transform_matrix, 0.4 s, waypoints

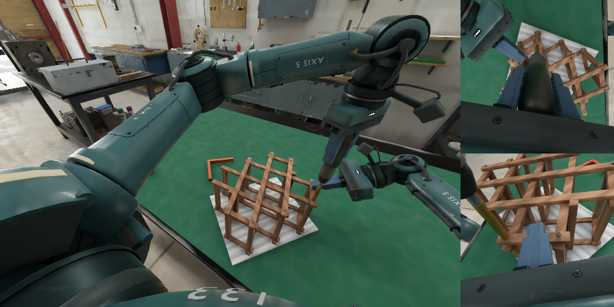R 523 22 186, -36 82 -45, 91 41 0, 0. L 474 15 337, 1 -1 -100, -86 50 -1, 35. Base. Head 34 38. Camera 101 48 570, 66 44 -62, 55 -83 0
right matrix: -0.185 0.914 -0.360 0.523 0.410 0.405 0.817 0.022 0.893 0.004 -0.450 0.186; gripper: 0.000
left matrix: -0.504 -0.864 0.006 0.474 -0.864 0.504 -0.005 0.015 0.001 -0.008 -1.000 0.337; gripper: 0.035
base: 0.000 0.000 0.000
head: 0.585 0.663

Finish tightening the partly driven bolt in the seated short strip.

right matrix: -0.185 0.915 -0.359 0.523 0.428 0.404 0.808 0.021 0.885 -0.004 -0.466 0.178
left matrix: -0.504 -0.863 0.008 0.474 -0.863 0.504 -0.004 0.015 0.000 -0.009 -1.000 0.353; gripper: 0.000
